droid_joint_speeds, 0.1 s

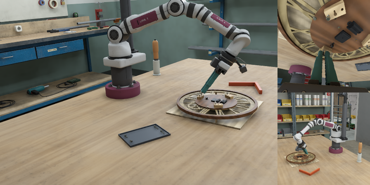R joints -17 64 59 -155 -109 20, 399 81 66, -46 -32 -83, 57 -82 0, 6. Camera 939 -892 428, -65 69 -31, 74 67 -6

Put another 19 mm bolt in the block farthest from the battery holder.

[0.00, 0.03, -0.01, -0.01, 0.03, -0.01, 1.00]
